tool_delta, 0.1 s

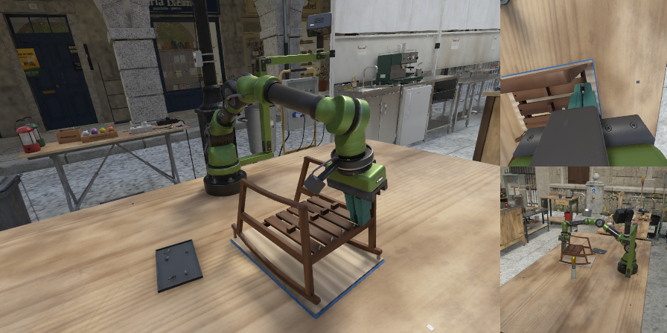R 197 292 449, 22 96 15, 57 0 -82, 6. Camera 416, -3 35 94, 100 9 0

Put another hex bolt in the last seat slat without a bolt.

R500500500500500500514
